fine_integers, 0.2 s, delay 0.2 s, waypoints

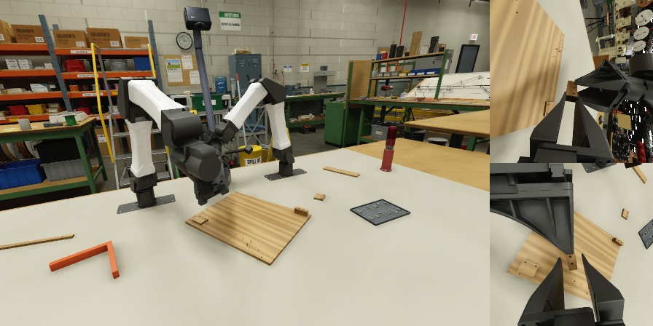R 297 -70 886, -25 53 -81, 35 83 44, 35. L 272 -57 886, 83 -31 -46, 25 -53 81, 18. Camera 891 -222 1161, -88 34 -33, 38 93 -5
29713,-7023,88573,-3904,-26747,-7362,3543,27181,-5717,88596,20421,8451,9785,1790

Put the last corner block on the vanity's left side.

29713,-7023,88373,-3961,-26663,-7264,308,27269,-5663,88617,20424,8451,9773,771
